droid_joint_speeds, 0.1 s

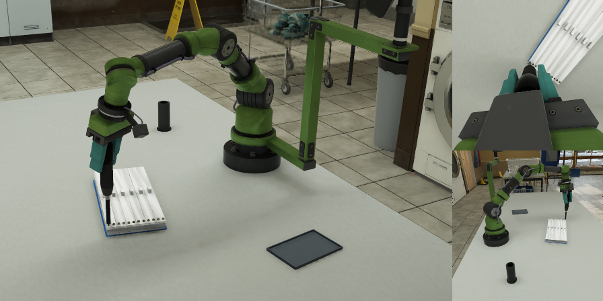R joints -35 47 -19 52 -31 96 54, 523 199 946, 14 -23 -96, -86 -50 0, 36. Camera 950 1445 1538, -47 -79 -40, -87 50 3

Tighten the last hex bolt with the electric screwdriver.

[0.00, 0.02, 0.00, 0.00, 0.01, -0.02, 0.01, 1.00]
